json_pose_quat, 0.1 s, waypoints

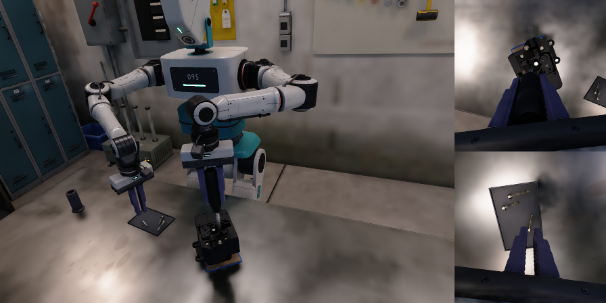R 514 -62 73, -3 -8 -100, 92 -38 0, 11. L 530 251 209, 0 1 -100, 42 -91 -1, 33. Base. Camera 1073 581 703, -78 -40 -48, -41 91 -9
{"right": {"position": [0.514, -0.062, 0.073], "rotation": [0.025, 0.831, 0.555, -0.036], "gripper": 0.011}, "left": {"position": [0.530, 0.251, 0.209], "rotation": [0.005, -0.976, -0.217, -0.001], "gripper": 0.033}, "base": [0.000, 0.000, 0.000]}

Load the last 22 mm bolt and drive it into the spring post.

{"right": {"position": [0.513, -0.062, 0.073], "rotation": [0.025, 0.830, 0.556, -0.036]}, "left": {"position": [0.530, 0.251, 0.203], "rotation": [-0.001, -0.976, -0.218, -0.005], "gripper": 0.000}}
